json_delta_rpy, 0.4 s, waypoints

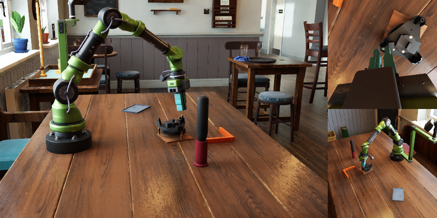R 452 109 110, 12 -12 -99, -68 -74 1, 11. Camera 201 -1313 489, 12 96 -26, 99 -12 0

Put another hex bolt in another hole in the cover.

{"arm": {"position": {"x": 1.1, "y": -0.1, "z": -0.6}, "rotation": {"roll": 7.0, "pitch": 7.0, "yaw": 38.7}, "grip": 0.16}}
